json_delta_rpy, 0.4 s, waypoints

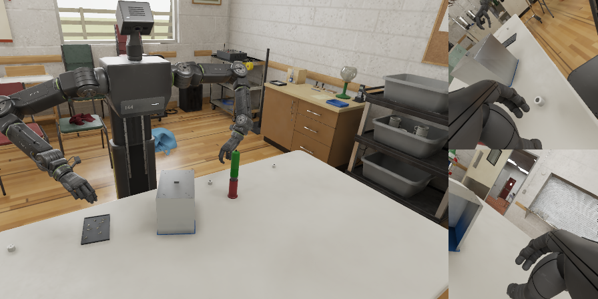R 402 -297 159, 34 31 -89, 86 27 43, 26, tips 12 20 105, 20 59 105, 6 59 105, -8 34 56, -18 33 50. L 293 341 109, 0 0 -100, -19 98 0, 38, tips 12 -14 104, 20 -64 105, 5 -65 105, -8 -33 55, -18 -33 50. Base. Camera 1346 -381 791, -75 50 -44, 53 84 5

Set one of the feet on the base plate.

{"right": {"position": {"x": -21.6, "y": -108.6, "z": -6.6}, "rotation": {"roll": -13.0, "pitch": 15.1, "yaw": -15.9}, "thumb": {"thumb_x": 0.0, "thumb_y": 0.1, "thumb_z": 0.0}, "index": {"index_x": 0.0, "index_y": 0.7, "index_z": 0.0}, "ring": {"ring_x": 0.0, "ring_y": 0.0, "ring_z": 0.1}, "little": {"little_x": 0.0, "little_y": 0.0, "little_z": 0.1}}, "left": {"position": {"x": 7.4, "y": -90.4, "z": -59.4}, "rotation": {"roll": -0.2, "pitch": -0.1, "yaw": -0.4}, "thumb": {"thumb_x": 0.1, "thumb_y": -0.1, "thumb_z": 0.0}, "index": {"index_x": 0.2, "index_y": -0.1, "index_z": -0.2}, "middle": {"middle_x": -0.1, "middle_y": -0.2, "middle_z": -0.6}, "ring": {"ring_x": 0.0, "ring_y": 0.0, "ring_z": 0.4}, "little": {"little_x": 0.1, "little_y": 0.0, "little_z": 0.0}}, "base": {"forward": -0.1, "left": -0.1, "turn_left": 0.0}}
